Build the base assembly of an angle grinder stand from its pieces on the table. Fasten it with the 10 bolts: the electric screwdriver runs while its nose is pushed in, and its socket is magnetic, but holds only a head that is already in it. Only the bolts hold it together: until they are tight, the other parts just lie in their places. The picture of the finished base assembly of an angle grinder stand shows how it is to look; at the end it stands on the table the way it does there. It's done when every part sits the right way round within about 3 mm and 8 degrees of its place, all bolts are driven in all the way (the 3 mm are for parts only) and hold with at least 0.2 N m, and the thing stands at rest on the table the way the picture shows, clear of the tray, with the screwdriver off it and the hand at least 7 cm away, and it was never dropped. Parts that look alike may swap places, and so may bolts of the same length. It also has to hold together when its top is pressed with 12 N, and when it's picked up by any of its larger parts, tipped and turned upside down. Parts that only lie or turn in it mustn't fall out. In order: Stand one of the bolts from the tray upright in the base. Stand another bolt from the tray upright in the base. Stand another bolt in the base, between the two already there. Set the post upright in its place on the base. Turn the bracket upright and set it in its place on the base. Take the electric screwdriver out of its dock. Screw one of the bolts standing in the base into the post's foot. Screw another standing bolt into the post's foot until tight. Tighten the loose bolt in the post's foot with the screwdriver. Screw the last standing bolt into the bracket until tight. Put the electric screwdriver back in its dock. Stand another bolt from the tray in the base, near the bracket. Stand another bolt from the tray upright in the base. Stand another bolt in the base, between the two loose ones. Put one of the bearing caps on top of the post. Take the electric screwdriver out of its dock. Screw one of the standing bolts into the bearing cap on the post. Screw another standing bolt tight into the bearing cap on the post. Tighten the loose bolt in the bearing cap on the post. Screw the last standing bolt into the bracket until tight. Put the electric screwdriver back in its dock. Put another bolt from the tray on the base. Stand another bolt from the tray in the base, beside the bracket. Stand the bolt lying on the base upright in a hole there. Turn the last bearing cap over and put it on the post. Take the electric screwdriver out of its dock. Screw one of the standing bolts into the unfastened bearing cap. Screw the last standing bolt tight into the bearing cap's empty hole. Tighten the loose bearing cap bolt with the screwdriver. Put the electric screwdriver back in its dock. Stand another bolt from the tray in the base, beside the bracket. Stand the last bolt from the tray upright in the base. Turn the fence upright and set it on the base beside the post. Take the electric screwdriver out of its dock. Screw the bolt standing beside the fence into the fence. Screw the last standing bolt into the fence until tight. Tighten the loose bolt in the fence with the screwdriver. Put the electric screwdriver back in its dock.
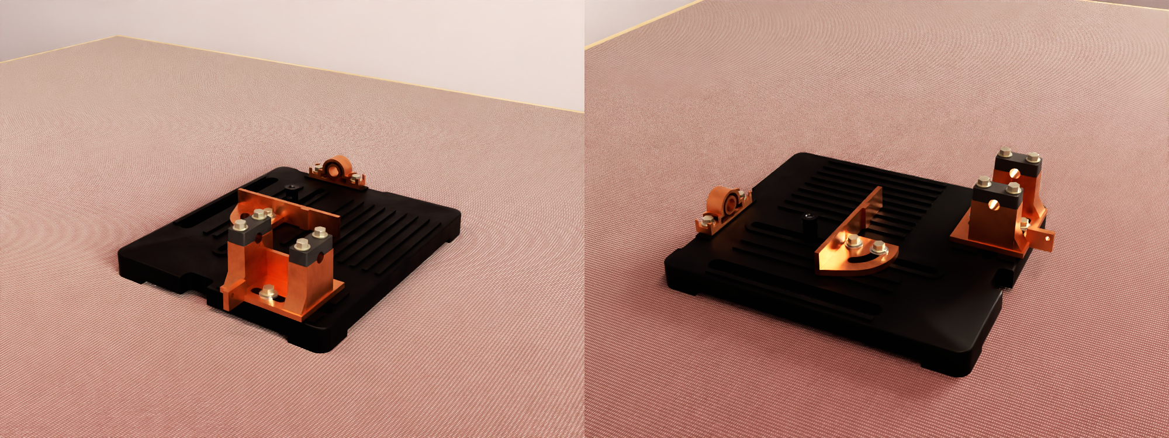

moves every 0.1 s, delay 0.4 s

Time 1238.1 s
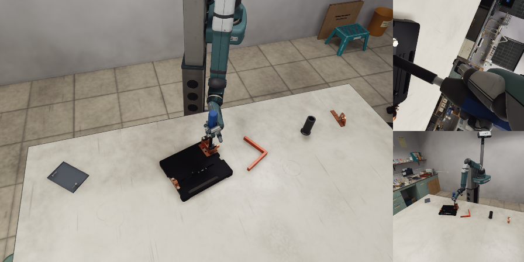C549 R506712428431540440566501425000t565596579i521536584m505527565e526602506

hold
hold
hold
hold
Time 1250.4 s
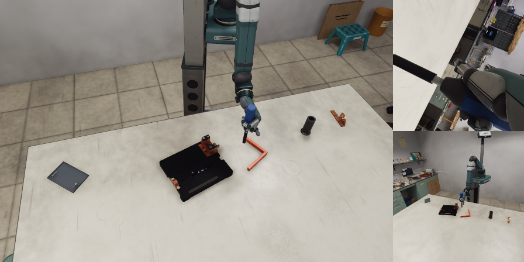C549 R548704426450539423584502446000t565596579i521536584m505527565e547595510

R550500513501490500500
R550500514501490500500
R549499516501490500500
R548500518500490499500
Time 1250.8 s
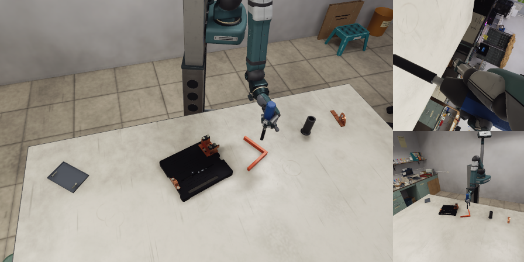C549 R569703429461539417591501458000t565596579i521536584m505527565e557595512

R548500520500490499500
R548500521501490499500
R548499522501490500500
R547498525501490500500
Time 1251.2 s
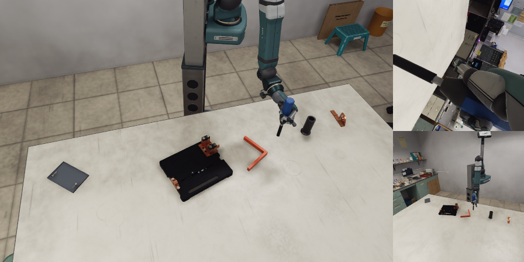C549 R588703435472539412595502470000t565596579i521536584m505527565e565595515

R545499528501490500500
R543501529501490499500
R541501529500490499500
R539501530500491500500
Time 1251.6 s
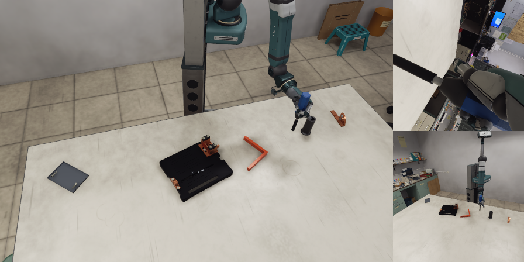C549 R610704444486539409599501485000t565596579i521536584m505527565e574595519

R532500526501492500500
R524499520501494500500
R514498512
R507498506
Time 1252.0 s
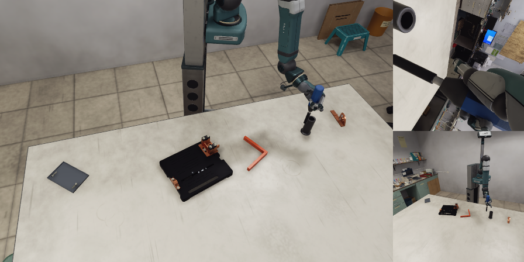C549 R627704455498539408600501498000t565596579i521536584m505527565e582596524

R502499503
hold
R500500501501500500500
R501499501
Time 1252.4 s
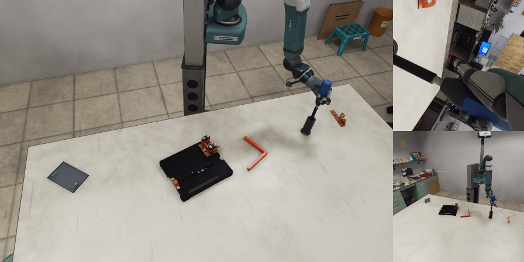C549 R633704460503539408600501504000t565596579i521536584m505527565e585595527

hold
hold
hold
hold
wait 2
